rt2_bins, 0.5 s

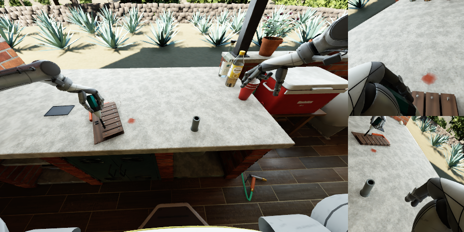R 540 -378 281, 0 0 -100, 64 77 0, 104, tips 9 -10 133, 26 112 135, 7 112 136, -11 43 71. L 605 387 137, -34 -14 -93, -80 56 21, 25, tips 15 -29 133, 25 -67 134, 7 -72 135, -11 -67 131. Base. Camera 136 -3 552, 69 -3 -72, -4 -100 0

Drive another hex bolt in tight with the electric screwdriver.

0 127 128 128 128 128 128 1 128 128 128 128 128 128 128 128 128 128 128 128 130 128 148 146 84 127 231 128 128 128 128 128 128 128 128 127 128 128 128 128 128 128
